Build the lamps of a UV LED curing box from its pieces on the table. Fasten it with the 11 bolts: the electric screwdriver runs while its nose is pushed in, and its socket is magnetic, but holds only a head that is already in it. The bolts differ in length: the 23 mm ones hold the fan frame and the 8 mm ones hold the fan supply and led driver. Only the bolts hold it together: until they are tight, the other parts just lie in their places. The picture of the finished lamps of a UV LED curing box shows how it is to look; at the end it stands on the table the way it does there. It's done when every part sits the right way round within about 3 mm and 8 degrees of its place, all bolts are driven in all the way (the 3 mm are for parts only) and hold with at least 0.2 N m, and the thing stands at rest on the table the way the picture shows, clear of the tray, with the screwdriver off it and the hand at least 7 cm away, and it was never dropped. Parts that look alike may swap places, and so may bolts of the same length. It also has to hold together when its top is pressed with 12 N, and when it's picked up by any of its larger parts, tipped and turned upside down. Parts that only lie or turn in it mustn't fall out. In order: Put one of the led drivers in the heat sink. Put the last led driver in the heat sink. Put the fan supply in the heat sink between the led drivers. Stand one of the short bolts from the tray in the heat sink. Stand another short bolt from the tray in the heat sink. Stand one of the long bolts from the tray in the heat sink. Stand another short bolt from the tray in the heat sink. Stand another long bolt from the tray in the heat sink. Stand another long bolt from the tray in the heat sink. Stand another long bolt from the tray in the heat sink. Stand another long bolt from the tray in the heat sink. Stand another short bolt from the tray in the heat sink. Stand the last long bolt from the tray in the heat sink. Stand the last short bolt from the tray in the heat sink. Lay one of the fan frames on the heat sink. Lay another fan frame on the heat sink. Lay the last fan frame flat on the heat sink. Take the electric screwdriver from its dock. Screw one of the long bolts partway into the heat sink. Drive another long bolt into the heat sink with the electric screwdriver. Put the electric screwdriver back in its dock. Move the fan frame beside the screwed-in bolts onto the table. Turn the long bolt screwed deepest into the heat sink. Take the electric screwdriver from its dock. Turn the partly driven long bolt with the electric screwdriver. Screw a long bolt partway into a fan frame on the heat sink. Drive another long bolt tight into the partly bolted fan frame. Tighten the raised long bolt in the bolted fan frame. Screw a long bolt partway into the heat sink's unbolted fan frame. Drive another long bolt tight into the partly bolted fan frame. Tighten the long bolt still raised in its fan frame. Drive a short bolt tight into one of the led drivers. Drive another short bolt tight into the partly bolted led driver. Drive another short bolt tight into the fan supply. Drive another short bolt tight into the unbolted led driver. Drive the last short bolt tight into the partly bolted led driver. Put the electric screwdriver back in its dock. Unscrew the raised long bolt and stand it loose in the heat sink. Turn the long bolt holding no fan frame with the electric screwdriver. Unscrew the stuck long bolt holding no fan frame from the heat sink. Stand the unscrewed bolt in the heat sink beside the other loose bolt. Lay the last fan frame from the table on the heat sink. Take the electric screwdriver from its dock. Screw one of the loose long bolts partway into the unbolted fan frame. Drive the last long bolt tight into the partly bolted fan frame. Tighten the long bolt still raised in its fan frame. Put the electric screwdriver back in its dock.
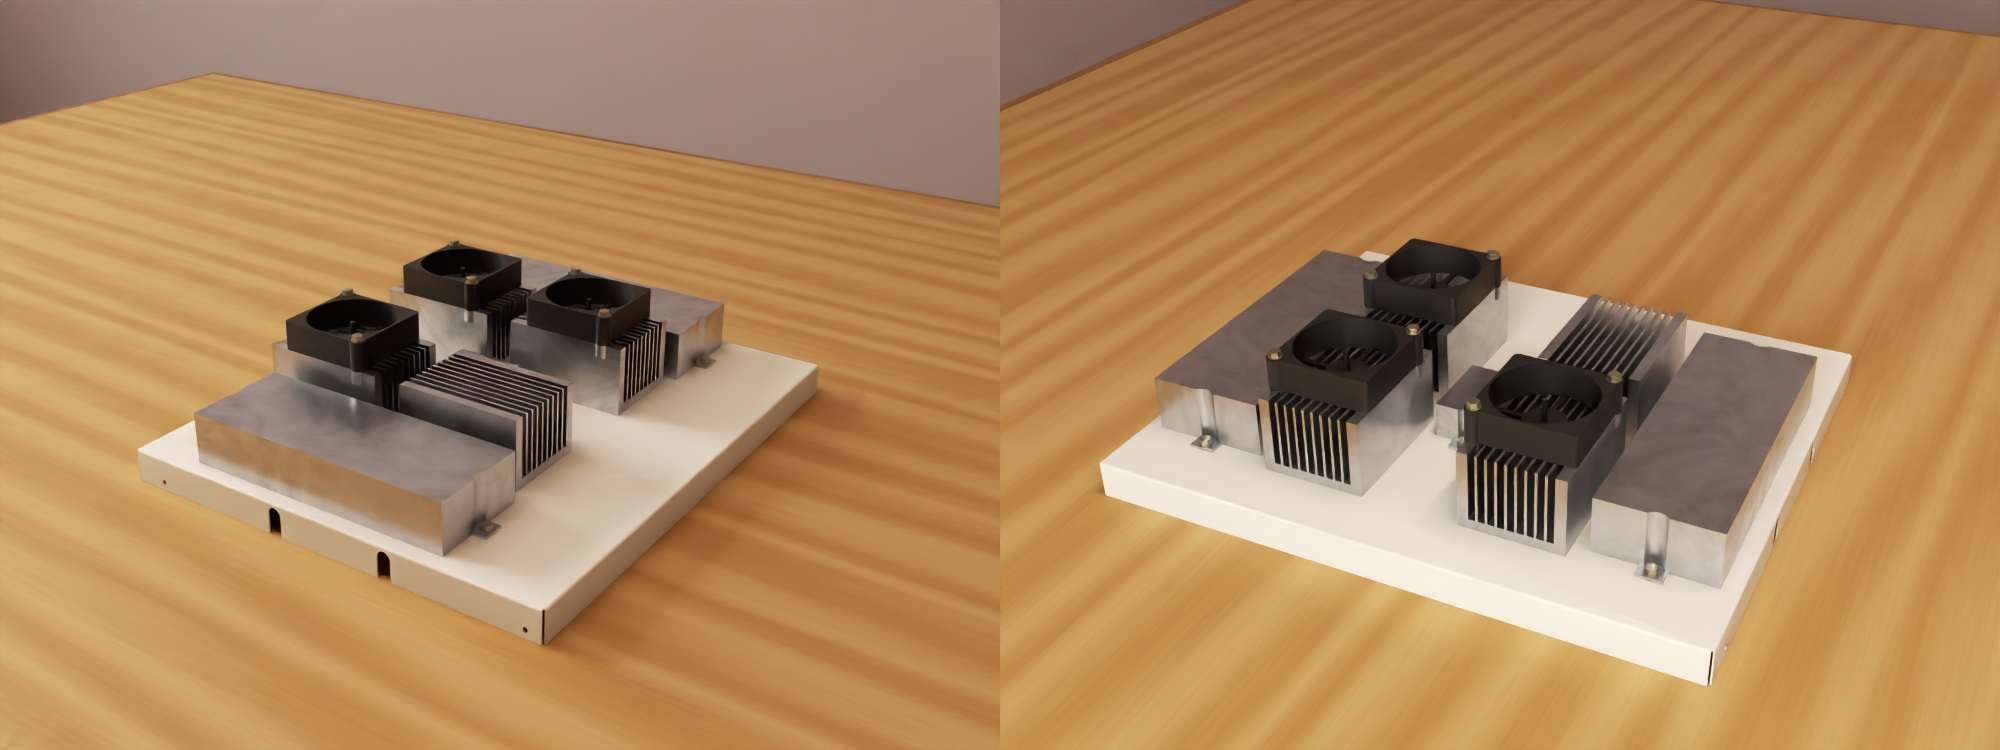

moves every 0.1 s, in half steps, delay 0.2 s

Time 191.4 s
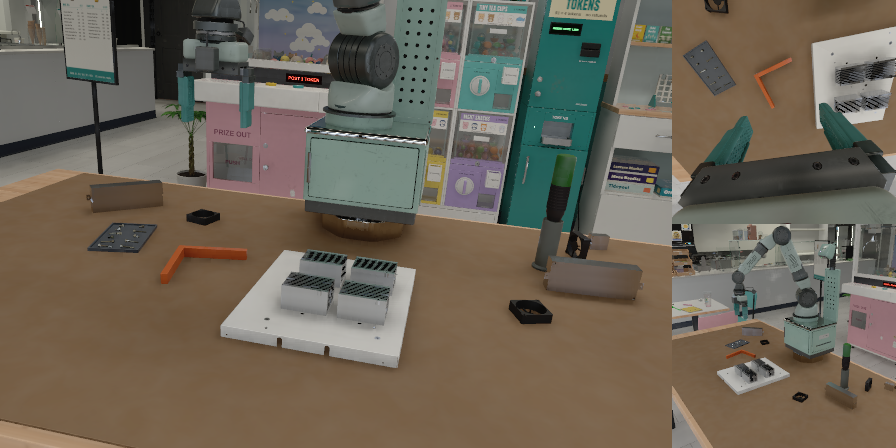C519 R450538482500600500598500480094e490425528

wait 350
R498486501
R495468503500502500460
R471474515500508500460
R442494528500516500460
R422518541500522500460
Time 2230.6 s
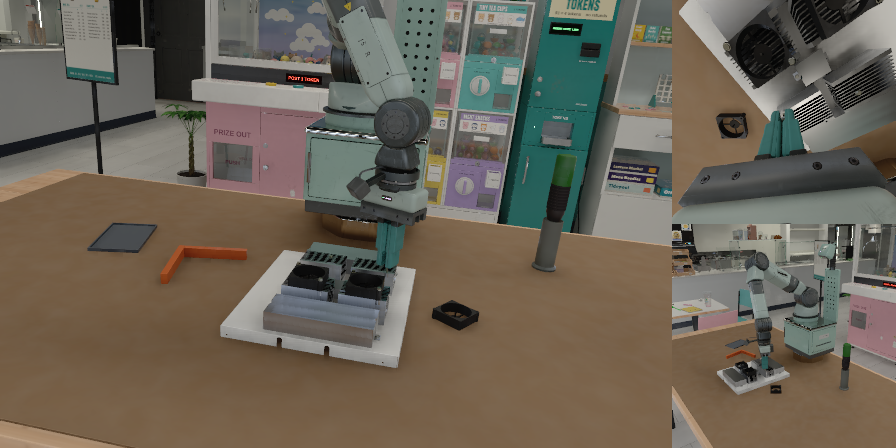C519 R526586456499600500409499541006e488460482

R498500501500418500500
R498500501501430502500
R498502501501436502500e478516500
R498502501500450500500
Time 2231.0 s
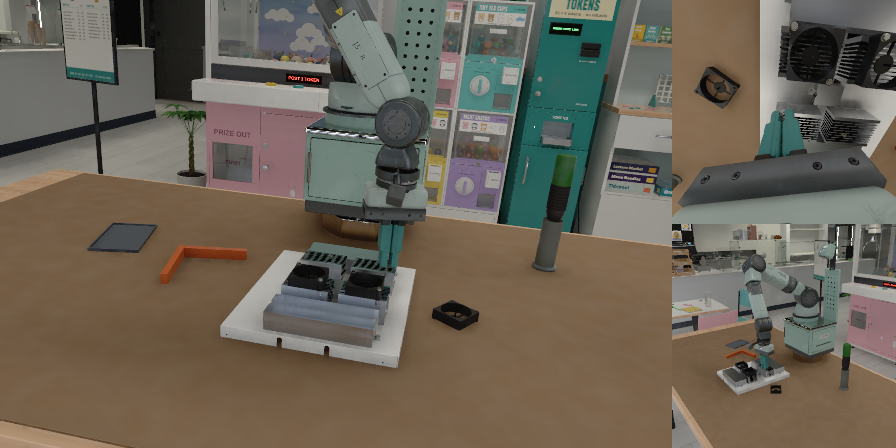C519 R526586456500600500402500481006e483463482

R497502502500474500500
hold
hold
hold
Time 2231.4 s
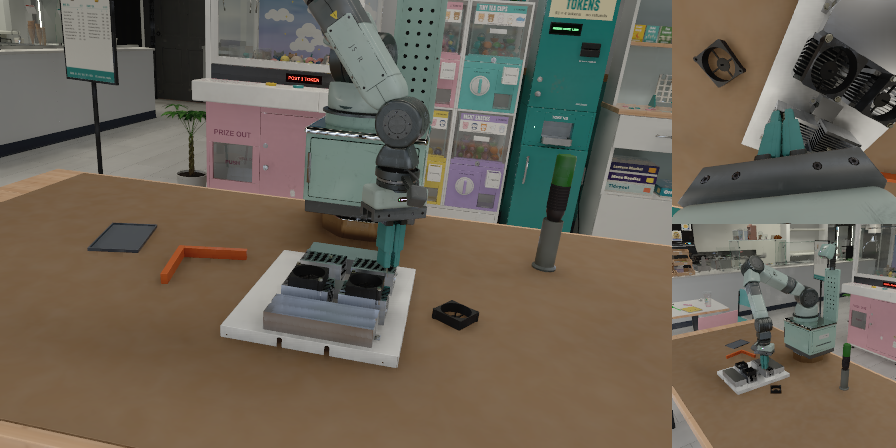C519 R526586456500600499409500458006e481465482

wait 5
R497502502501502502514
R497502502501502502505
hold
hold
hold
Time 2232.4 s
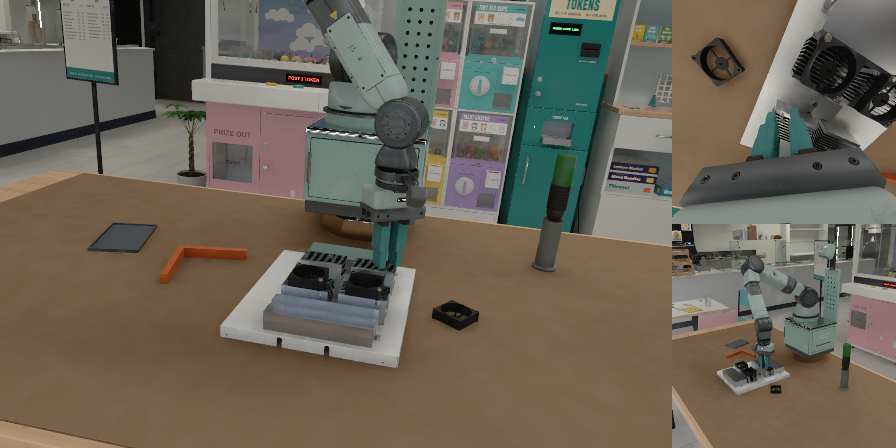C519 R526587457500600500409499458013e481465482

hold
R500500500500506500500
R500500500500520500500
R500500500500536500500
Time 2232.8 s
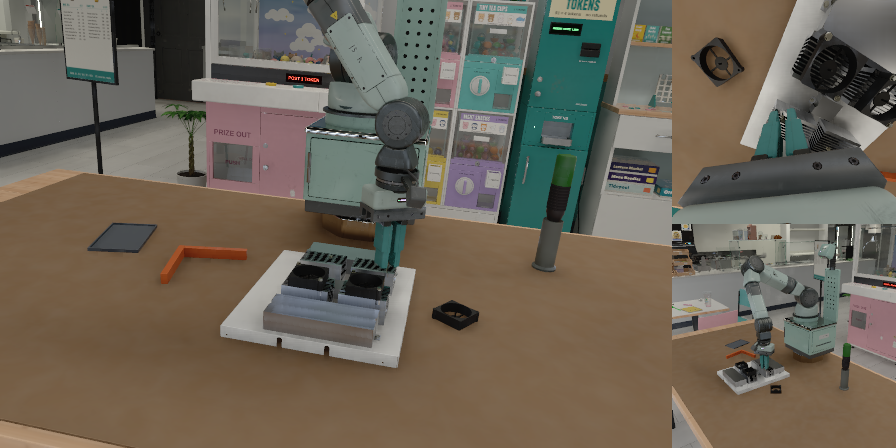C519 R526587457499600500409499459011e481465482

R500500500500554500500
R500498500500570500500
R500498500500588500500
R502500499500598500500
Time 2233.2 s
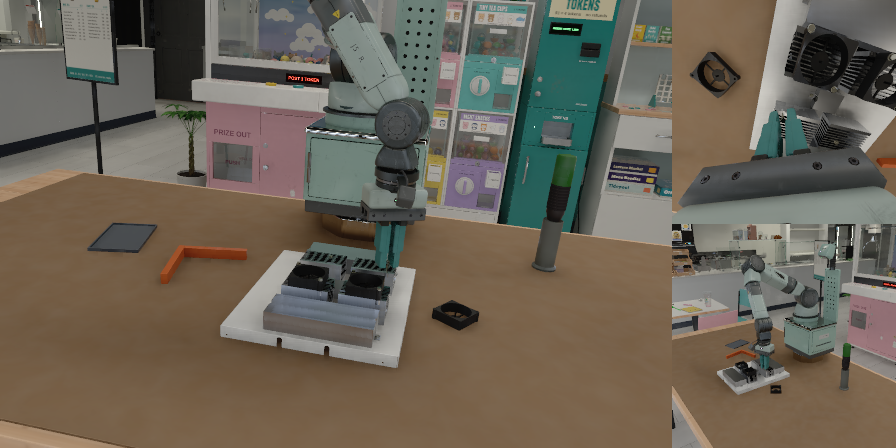C519 R526587457499600500401499488011e484463482

R500500500500604500500e527484501
R500500500500604500500
R500500500500604500500
R500500500500604500500
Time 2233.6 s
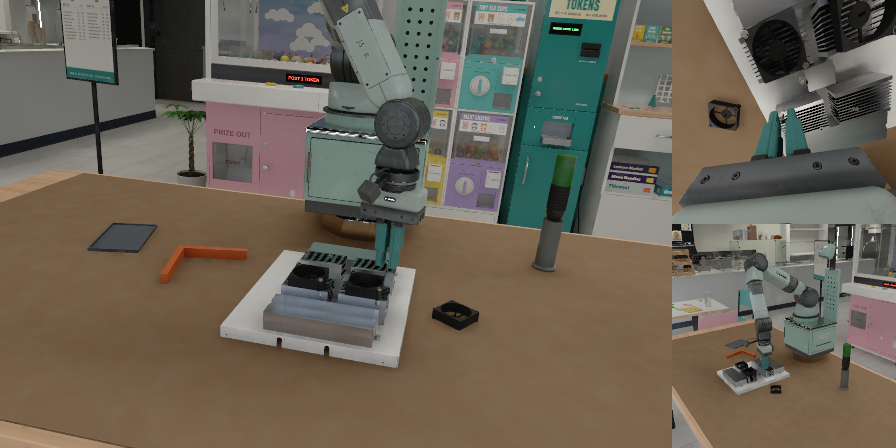C519 R526587457499600500416500554011e490459482

R500500500500604500500
R500500500500604500500
R500500500500602500500
R500500500500602500500
